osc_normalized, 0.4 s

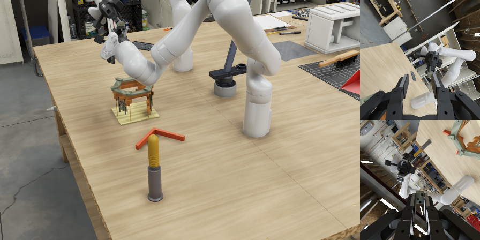R 441 -88 356, -1 98 -20, -67 -15 -73, 15. L 509 57 346, 0 -100 -1, -50 -1 86, 44. Camera 864 1395 827, -36 -78 -51, -91 42 0

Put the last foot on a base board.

[0.338, 0.247, -0.054, 0.248, 0.411, -0.030, 1.00, 0.000, 0.000, 0.000, -0.010, 0.006, 0.001, -0.04]
